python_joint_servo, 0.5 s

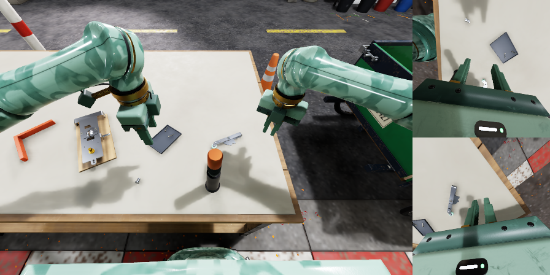R joints 85 45 -78 107 117 -114 130, 486 -203 122, 0 0 -100, -51 -86 0, 14. L joints 85 38 -70 118 132 -132 -144, 437 145 179, 0 0 -100, 100 2 0, 48. Torso joints 261. Base. Camera 171 -1 525, 58 -1 -81, -1 -100 0
right.servo_j([1.482, 0.783, -1.369, 1.872, 2.049, -1.996, 2.262])
right.gripper.move(0.014)
left.servo_j([1.488, 0.658, -1.223, 2.051, 2.299, -2.311, -2.505])
left.gripper.move(0.048)
torso.move(0.261)
base.move(0.000, 0.000, 0.000)

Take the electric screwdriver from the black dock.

right.servo_j([1.482, 0.783, -1.368, 1.873, 2.048, -1.995, 2.261])
left.servo_j([1.632, 0.380, -1.295, 2.058, 2.415, -2.314, -2.484])
left.gripper.move(0.056)
